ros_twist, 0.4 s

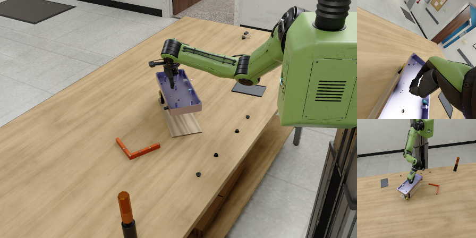R 485 -518 166, -12 -5 -99, 29 -96 1, 11, tips 16 30 125, 15 66 125, 7 45 63, -10 43 56. Base. Camera 273 806 937, 12 -81 -58, -99 -12 -4

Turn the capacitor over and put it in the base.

twist: {linear: {x: 0.000, y: 0.000, z: 0.000}, angular: {x: 0.00, y: 0.00, z: 0.00}}
gripper: {position: 0.000}
thumb: {thumb_x: 0.000, thumb_y: 0.000, thumb_z: 0.000}
index: {index_x: 0.000, index_y: 0.000, index_z: 0.000}
middle: {middle_x: 0.000, middle_y: 0.000, middle_z: 0.000}
ring: {ring_x: 0.000, ring_y: 0.000, ring_z: 0.000}
cmd_vel: {linear: {x: 0.000, y: 0.000}, angular: {z: 0.000}}
